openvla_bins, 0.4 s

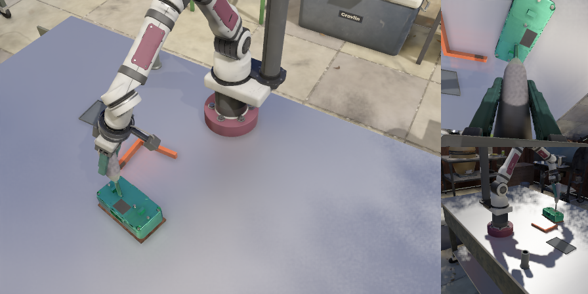R -259 36 936, -32 51 80, -36 71 -60, 38. Camera 936, -1 -64 -77

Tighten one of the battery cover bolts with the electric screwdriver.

127 130 129 128 128 128 88
